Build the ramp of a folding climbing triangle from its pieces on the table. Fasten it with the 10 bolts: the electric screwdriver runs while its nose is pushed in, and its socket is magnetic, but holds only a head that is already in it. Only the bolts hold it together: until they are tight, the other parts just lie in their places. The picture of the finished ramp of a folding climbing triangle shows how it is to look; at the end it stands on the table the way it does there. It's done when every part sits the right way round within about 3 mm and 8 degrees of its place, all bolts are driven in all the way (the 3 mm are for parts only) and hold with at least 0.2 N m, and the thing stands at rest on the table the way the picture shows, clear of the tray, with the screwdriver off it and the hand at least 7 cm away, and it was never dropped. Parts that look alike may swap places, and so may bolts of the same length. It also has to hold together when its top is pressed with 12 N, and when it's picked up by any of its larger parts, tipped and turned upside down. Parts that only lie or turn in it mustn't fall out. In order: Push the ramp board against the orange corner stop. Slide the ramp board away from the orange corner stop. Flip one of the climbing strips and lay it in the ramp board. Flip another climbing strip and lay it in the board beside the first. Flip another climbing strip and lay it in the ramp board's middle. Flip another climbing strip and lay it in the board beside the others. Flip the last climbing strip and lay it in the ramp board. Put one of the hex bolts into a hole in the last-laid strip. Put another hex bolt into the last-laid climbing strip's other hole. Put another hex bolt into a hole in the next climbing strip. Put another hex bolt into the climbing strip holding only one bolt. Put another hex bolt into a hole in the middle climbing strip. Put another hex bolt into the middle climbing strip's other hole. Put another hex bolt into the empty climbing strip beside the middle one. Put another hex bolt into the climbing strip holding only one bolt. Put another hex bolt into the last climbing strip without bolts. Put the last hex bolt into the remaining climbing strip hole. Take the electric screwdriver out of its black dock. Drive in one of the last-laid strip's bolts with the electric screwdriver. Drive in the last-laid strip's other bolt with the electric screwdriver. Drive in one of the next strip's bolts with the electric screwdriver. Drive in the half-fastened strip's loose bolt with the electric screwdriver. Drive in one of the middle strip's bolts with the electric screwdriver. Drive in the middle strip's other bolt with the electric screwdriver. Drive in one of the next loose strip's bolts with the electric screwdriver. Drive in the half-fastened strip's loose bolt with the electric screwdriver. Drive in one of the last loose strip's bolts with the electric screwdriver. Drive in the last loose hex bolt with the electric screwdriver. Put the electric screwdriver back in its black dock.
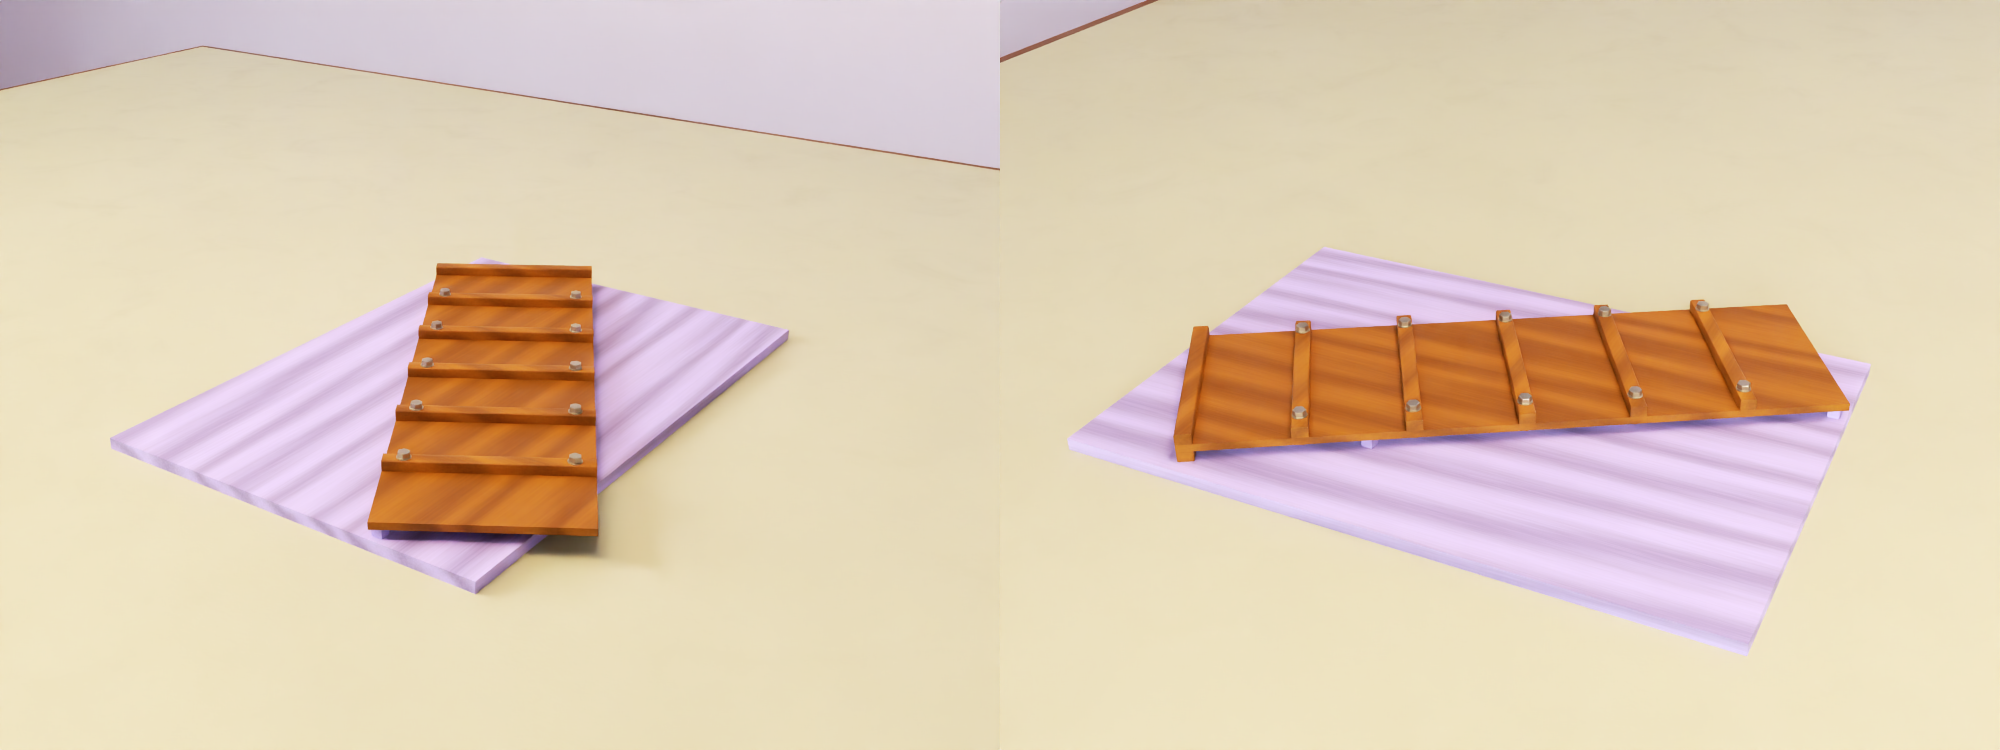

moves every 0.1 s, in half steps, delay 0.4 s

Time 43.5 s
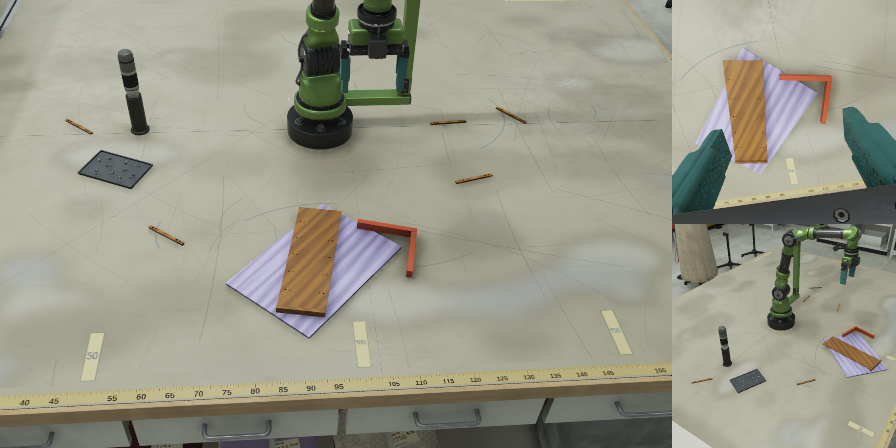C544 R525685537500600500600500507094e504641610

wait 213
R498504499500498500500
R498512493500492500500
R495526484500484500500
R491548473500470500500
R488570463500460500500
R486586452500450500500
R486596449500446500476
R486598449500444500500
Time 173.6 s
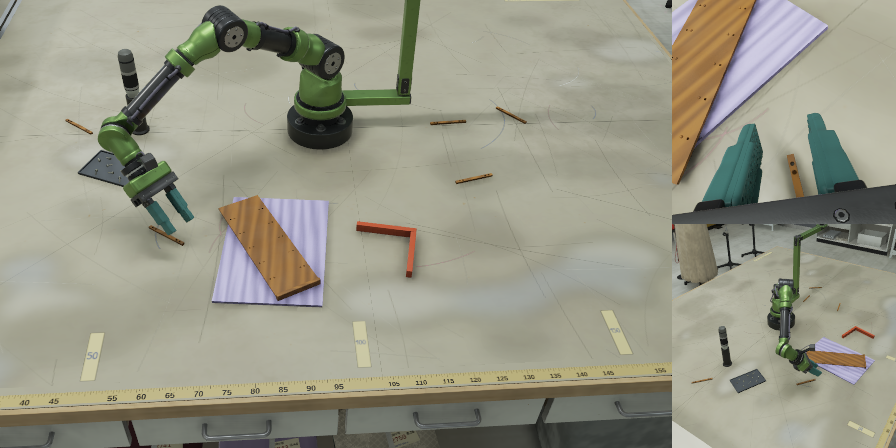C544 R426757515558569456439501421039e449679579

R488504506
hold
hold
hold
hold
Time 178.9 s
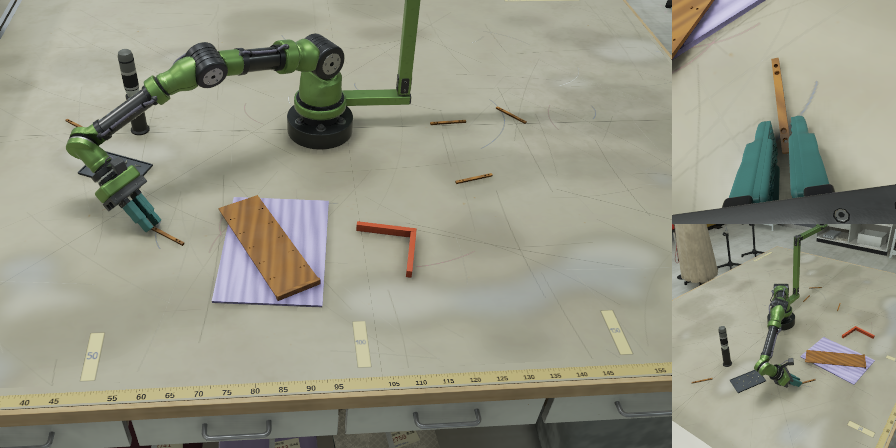C544 R410769527563566459446500416014e439699579

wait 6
R501500498
R501494498
R501482496499498504500
R500466493496498512500
R499454484492494524500
R499446474487488543500
R501442466484484558500
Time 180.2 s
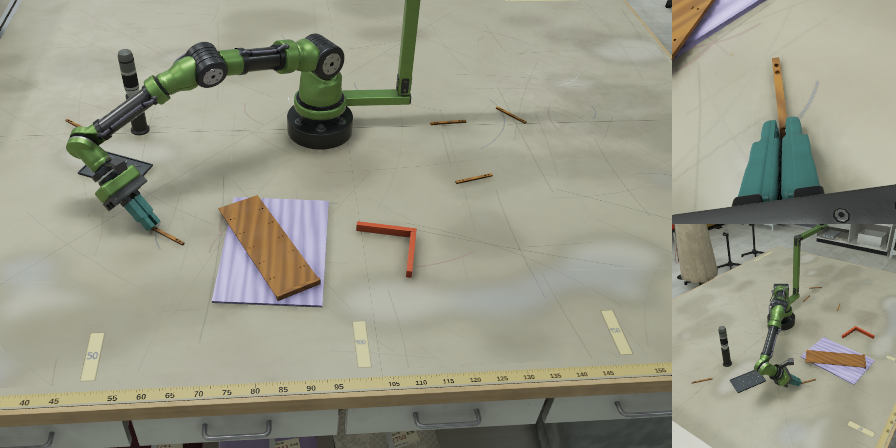C544 R410769527563566459446500416006e439699579

R500446460483480568500
R498452456484476573500
R500460454488472579500
R498468456492472580500
R498476456496472578500
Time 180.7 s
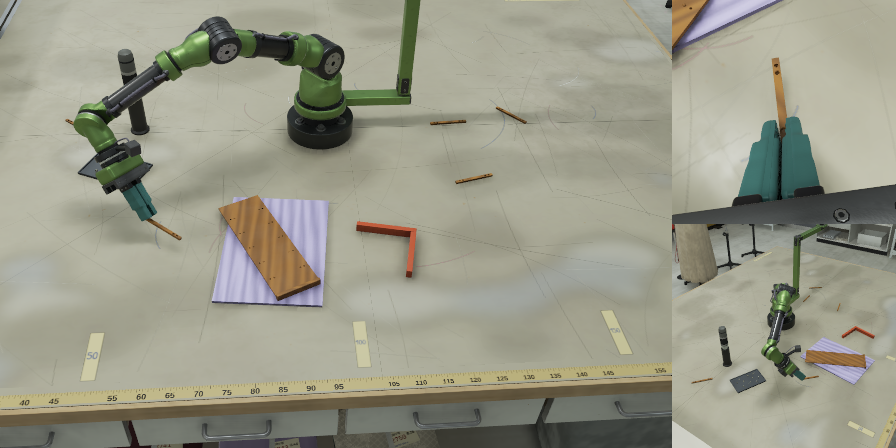C544 R410757521544579457457476413006e450681577

R497482455501472578500
R497490455505474579500
R498498456509476580500
R502508458512478580500
R506516462514480574500
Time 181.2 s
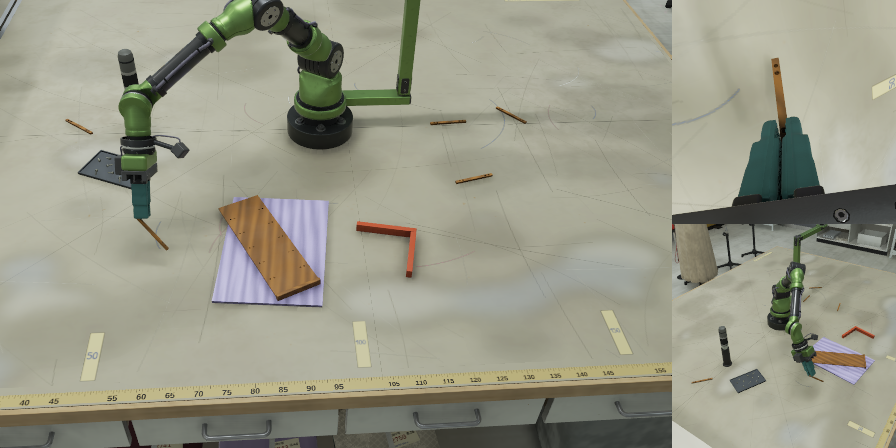C544 R410747510494588453506454412006e471663576

R515520477510486563500
R529522495505490549500
R542524514504496531500
R549524528504498511500
R553524533509500492500
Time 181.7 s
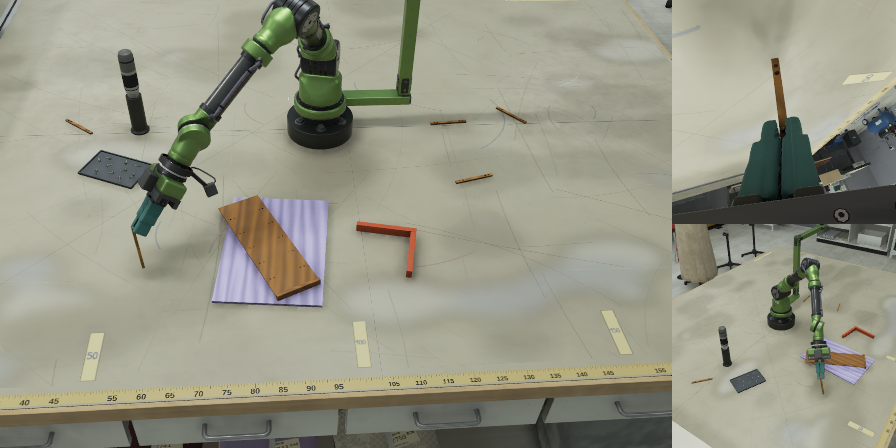C544 R411748499446571454550484415006e490664568

R553528536521500473500
R550532533530500457500
R544532531534500448500
R538534526538500444500
R533534523541500443500e455520480
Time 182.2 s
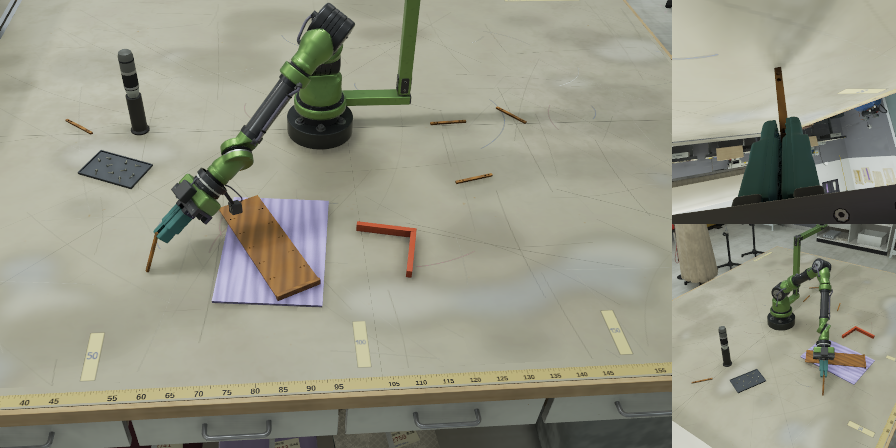C544 R422754502434560455556500417006e506668564

R528538519540500445500
R522542517534500448500
R516540512527502458500
R508532509521502469500
R506522505513500480500
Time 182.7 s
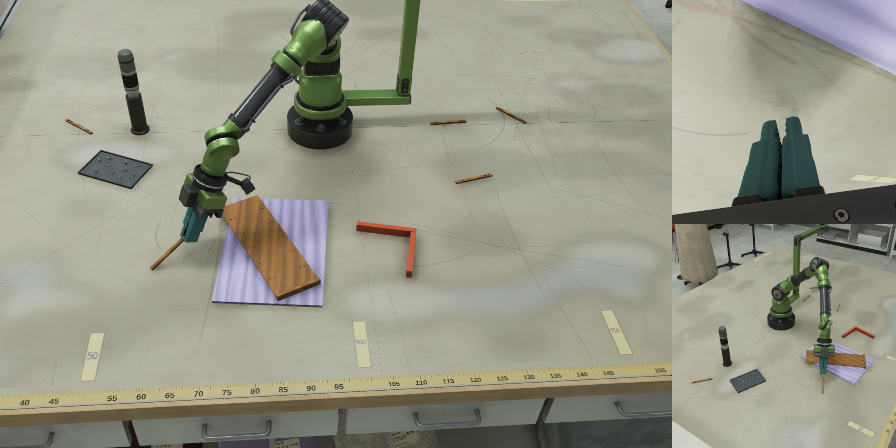C544 R433762510469593479556500417006e501667564

R503514502507500488514
R502508501504500495507
hold
hold
hold
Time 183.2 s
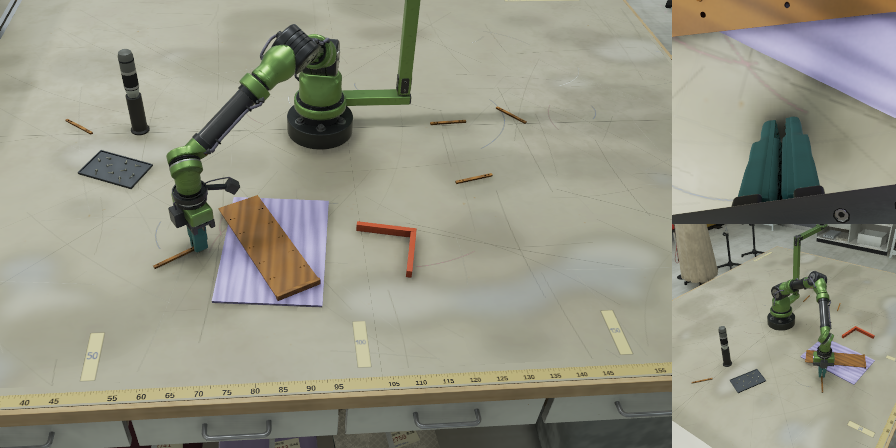C544 R437771513503600502556500417006e487677558

hold
R497500498500500500513
R490498493498500503500
R483498487496500505500
R470498477496500505500
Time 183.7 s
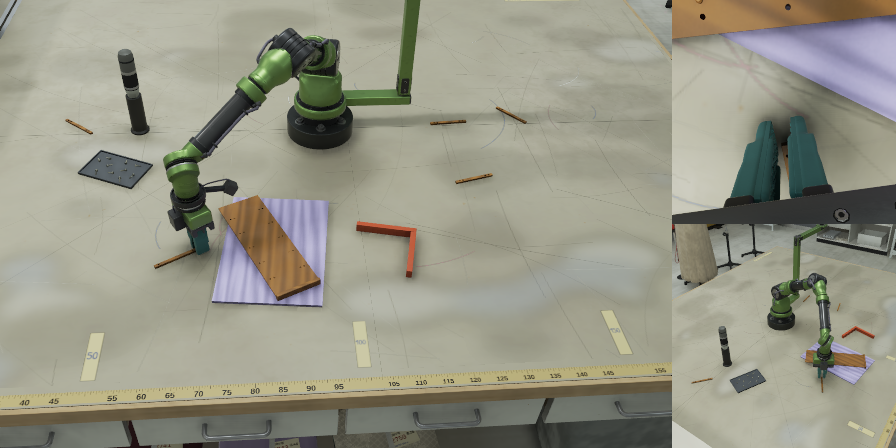C544 R437772513505600503556500417013e486679557

R459500471496500505500
R458502473
R467504477
R478504486499500502500
R490504493
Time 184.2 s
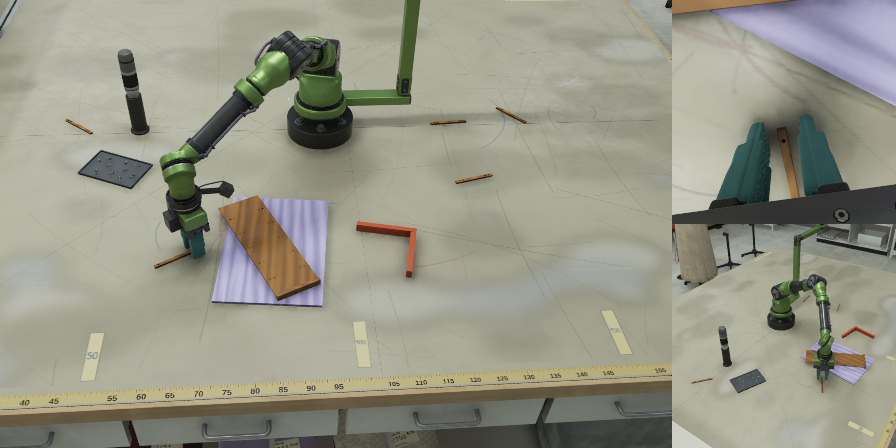C544 R433771510502600502556500417026e484681557

R497502498
hold
hold
hold
hold
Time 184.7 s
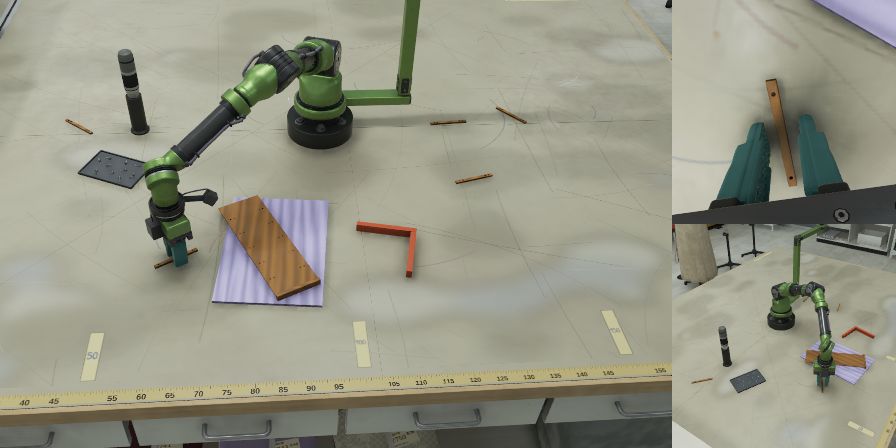C544 R426772505501600500556500417026e478687555

hold
hold
hold
R500502500500500500474
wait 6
R501498498
R501492498
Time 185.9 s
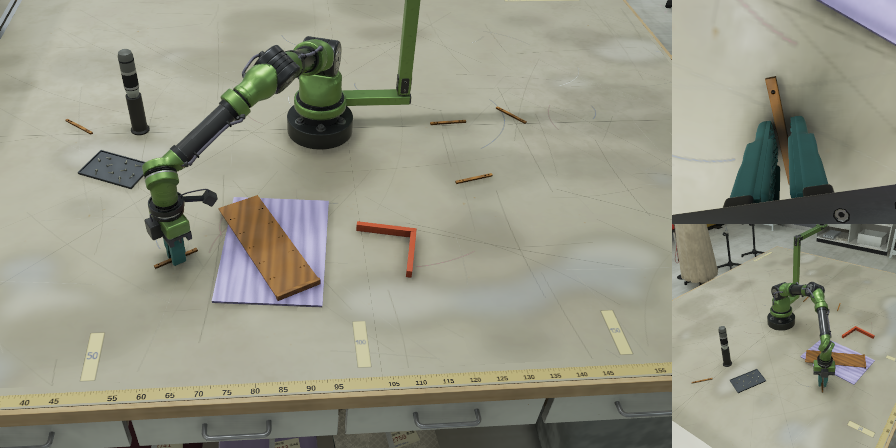C544 R426772505500600500556500417007e478687555

R507482498
R518470496500502500500
R536462492
R556460490500502500500
R575464487500502500500
R591470484500504500500e565472504
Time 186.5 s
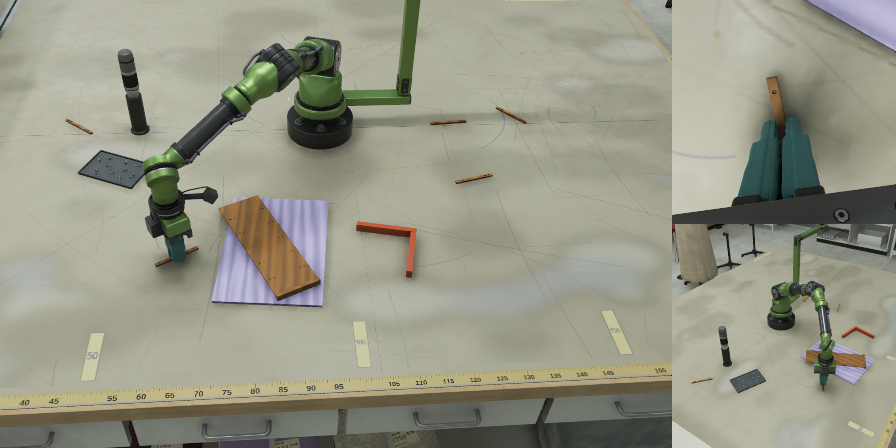C544 R427769505500600500556500417007e479686555

R597476481
R599482480503504500500
R601488479501504498500
R603496480500504500500
R601502479500504500500
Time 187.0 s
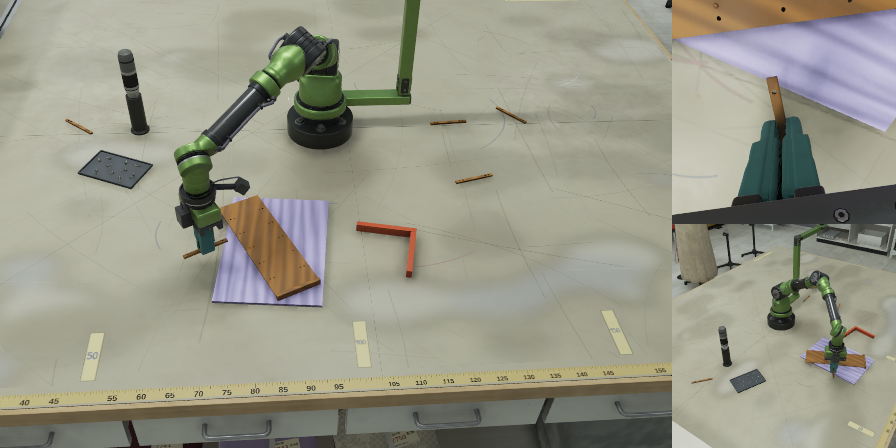C544 R446760501500600500554500416007e491678557

R595508477
R582514482501502498500
R563520487
R540520490498502499500
R522518494
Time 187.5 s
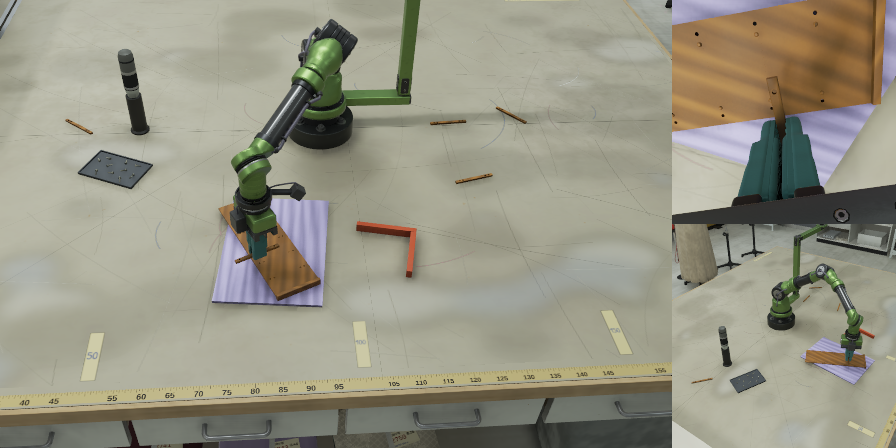C544 R473758495500600500551500414007e507674559

R507510498
R501504498
hold
hold
hold
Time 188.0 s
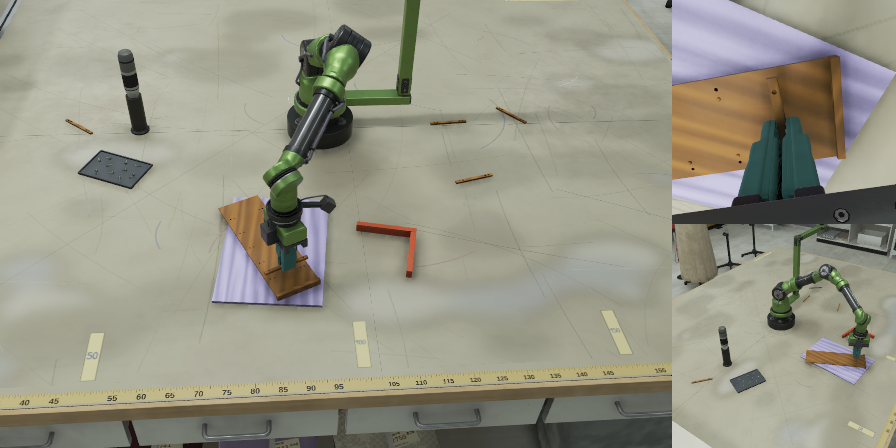C544 R485763492501600500550500413007e514677559

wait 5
R500502500
R500506503
R500510503500502500500
R500514503
R500518503
R500518503
R502514501
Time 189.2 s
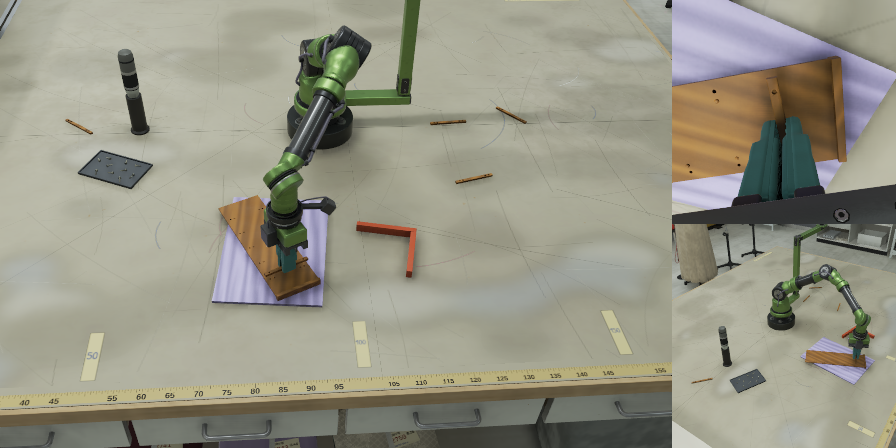C544 R485764493501600500550500413007e514677558

R502510501
R500506500
R500504500
hold
hold
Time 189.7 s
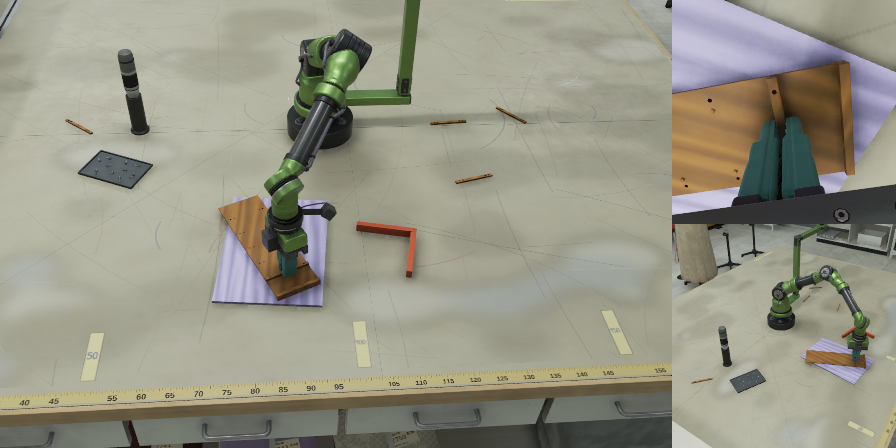C544 R485768493501600500549500413007e514678558

hold
hold
hold
R500504500500500500515
R500502500500500500508
hold
R500500500
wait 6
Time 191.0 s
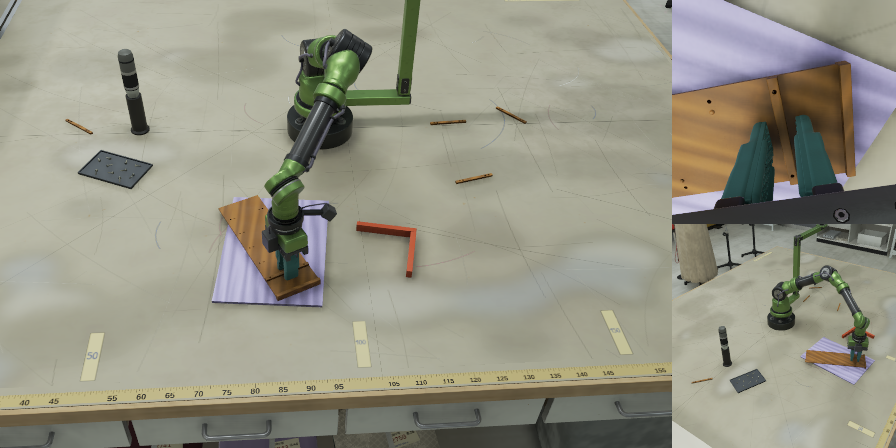C544 R485768493500600500549500413022e514679558

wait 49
R500494500
R503486502
R511476508501500498500
R524470518504502495500e515480517
R543468533504502491500
R559468545505502486500
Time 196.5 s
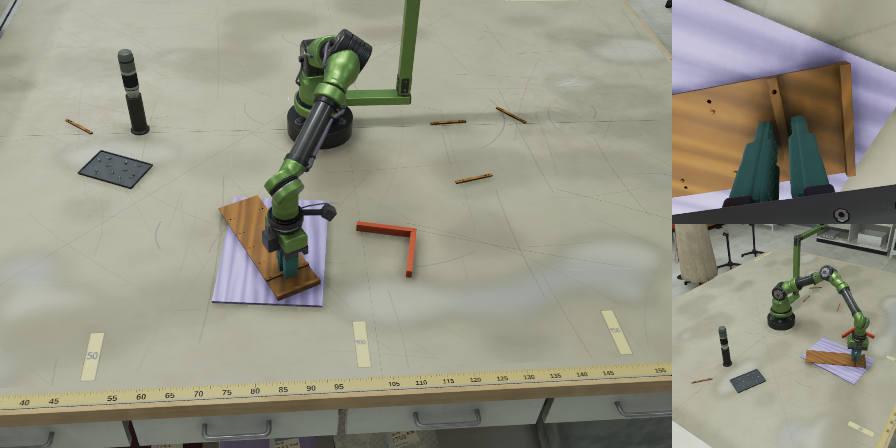C544 R485768493501600500549500413015e514678558

R574474559507504485500
R583482566508504483500
R586486568507504480500
R586488568509504479500
R586492568510504480500
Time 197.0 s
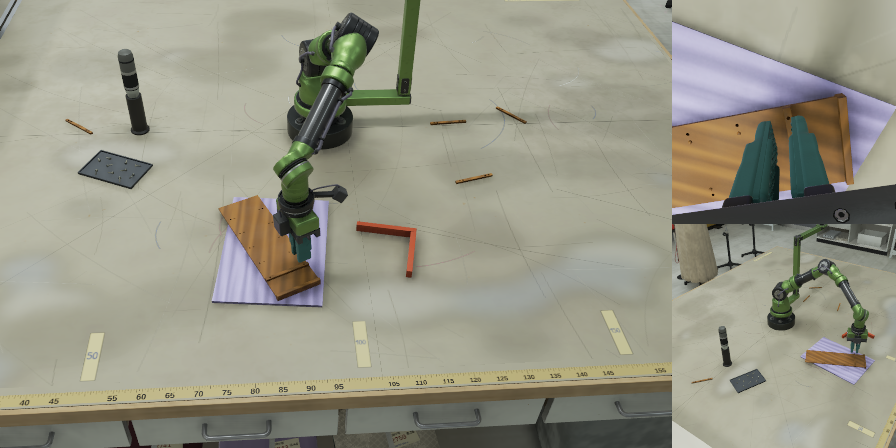C544 R494760500507600503548499412015e518671564

R589494568509504482525
R589496568509504482500
R588498570510504480500e512478537
R586500568510504480500
R585500567509504482500
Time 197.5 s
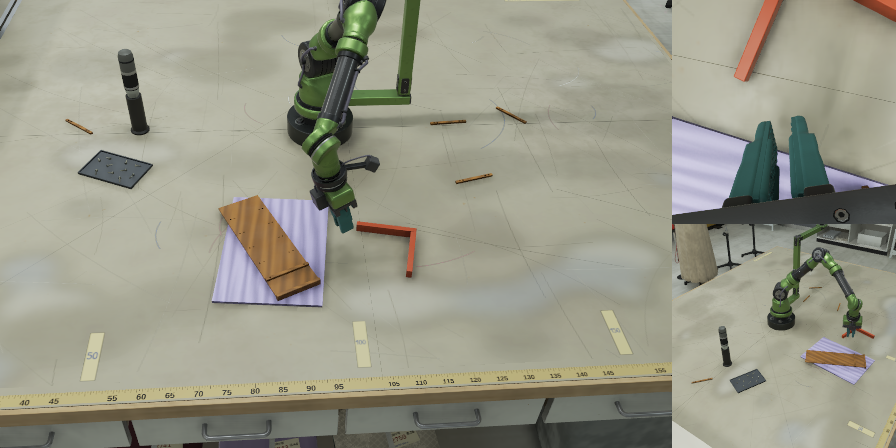C544 R516756518524597508544497410015e522660576

R586502566509504482500
R587502567509502482500
R586504566509502482500
R586504566509504482500
R585506567510504480500
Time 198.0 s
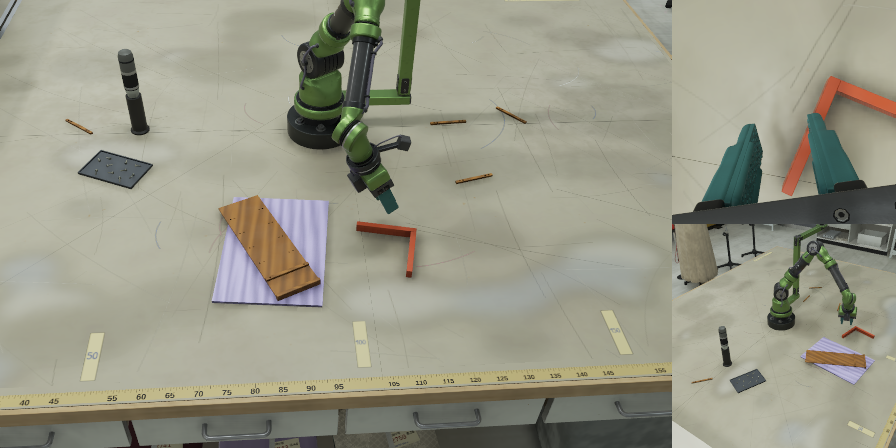C544 R540756536541590515540497408040e524654586

R585508570510504480500
R585514567509502482500
R583516566509502482500e531512506
R574516559508502483500
R562514550507502485500
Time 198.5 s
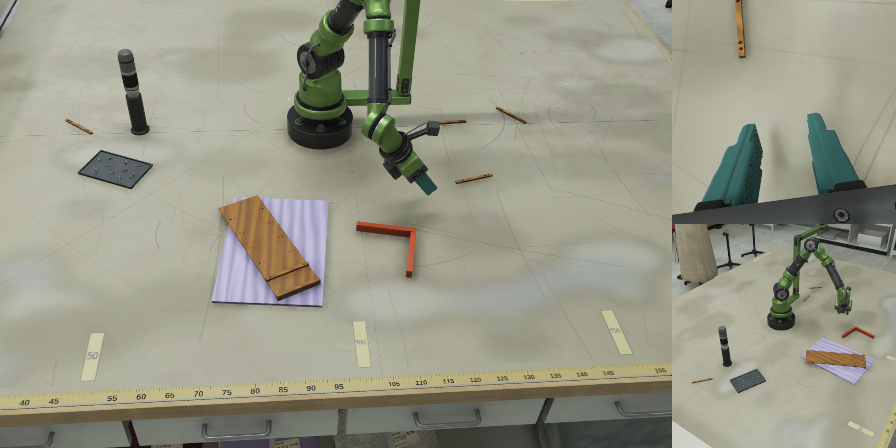C544 R563757554556580520536498407040e526652592

R545508537506502489500
R527506523
R513502510502502497500
R503500502501500498500
hold
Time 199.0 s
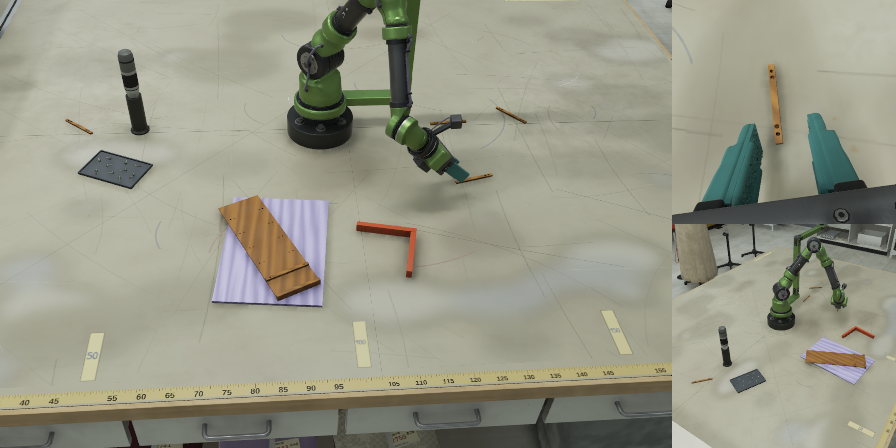C544 R584761570568569524534499406040e533654593

hold
hold
hold
hold
hold
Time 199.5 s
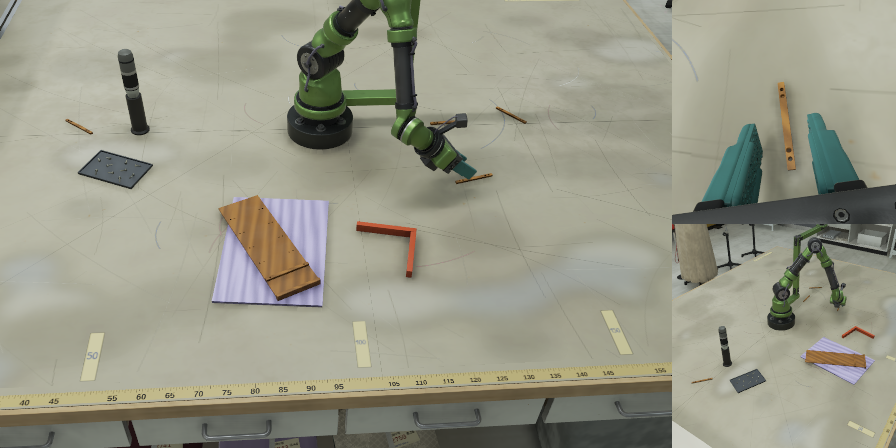C544 R588762573570567525534500406040e535655593

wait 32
R500504500500500500480
R497510500
R494516498
R491524498
R491528498500500500495
R491528498
R494520498
R497512500
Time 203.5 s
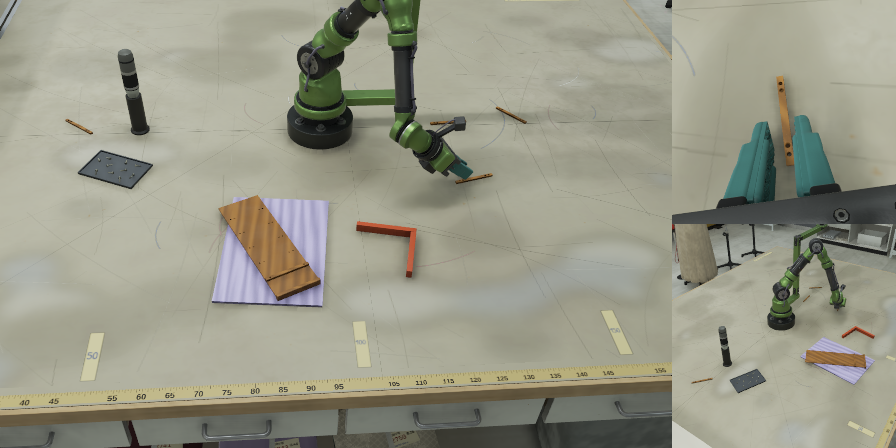C544 R587764573570567525534500406020e535656592

hold
hold
R500502500500500500485
hold
hold
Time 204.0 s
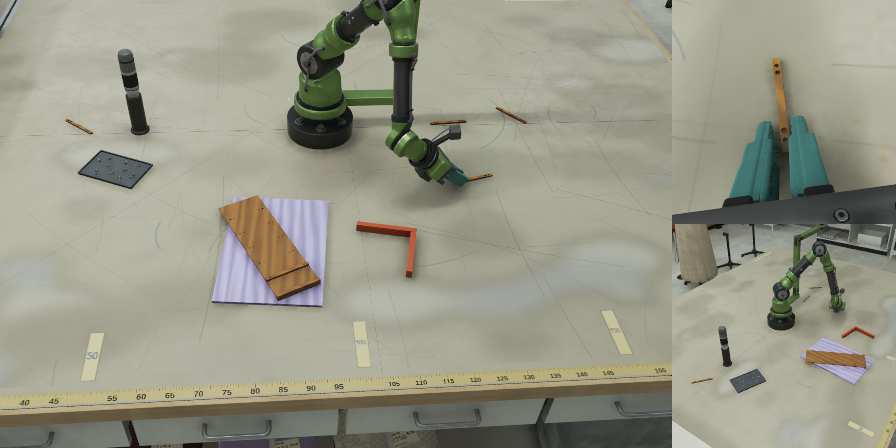C544 R586769572570566525534500406015e538660588

hold
hold
hold
hold
hold
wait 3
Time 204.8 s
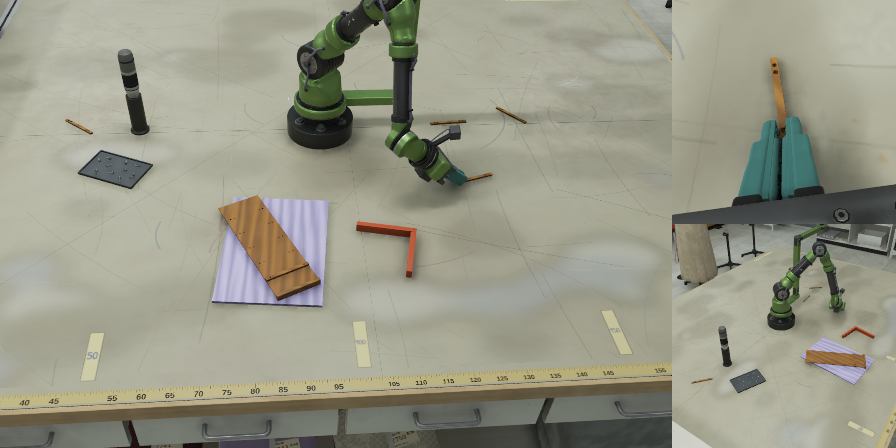C544 R586769572571566525533500406006e538660588

hold
R500502503
R500498503
R499490502
R491476496500502507500
R481466488498502516500
R462458481495502529500
R444454475496502542500
R429456468494504554500e454460553
R419462461491504561500e457470540
R414466457487506566500e468480526
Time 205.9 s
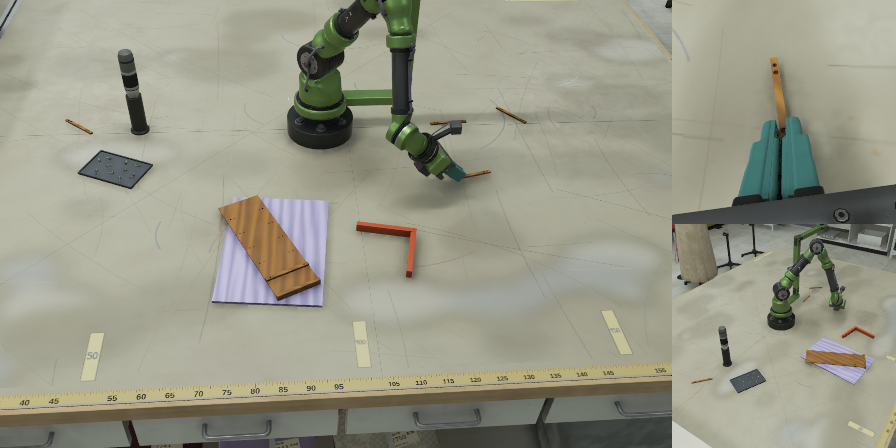C544 R583765571567570524533501405006e535656592

R411472455487506566500e482490514
R410476456487506566500e497498500
R410480456486506567500e509506492
R409484458485506569500e519510485
R409486458483506568500
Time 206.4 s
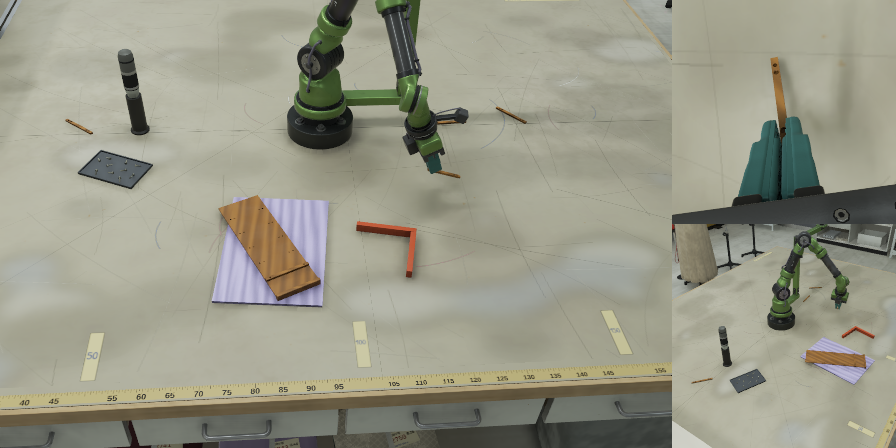C544 R564754563526595517526510404006e524646604

R409492461483506565500e539522479
R411496462483504565500
R420502464484504563500e549536465
R435508466485504559500
R467514475487502550500e558550464
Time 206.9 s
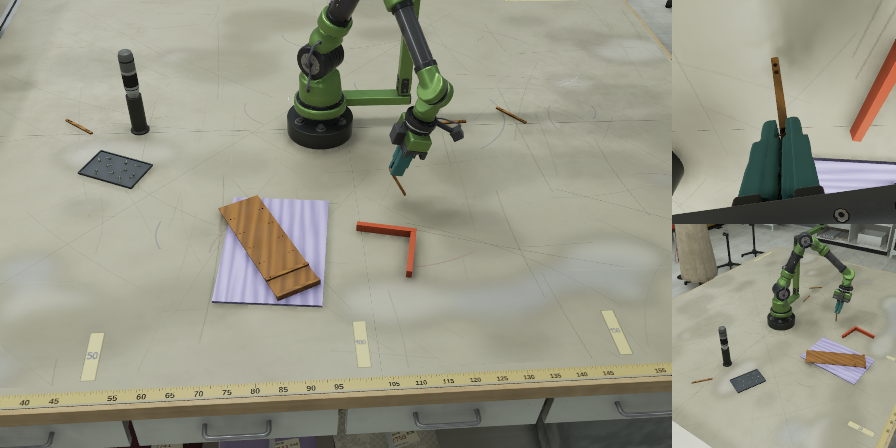C544 R540749552468595505514510402006e527648602

R501516486490500540500e551550469
R531520496496500522500
R552522502499500504500
R561524506501500483500
R562526507502500464500
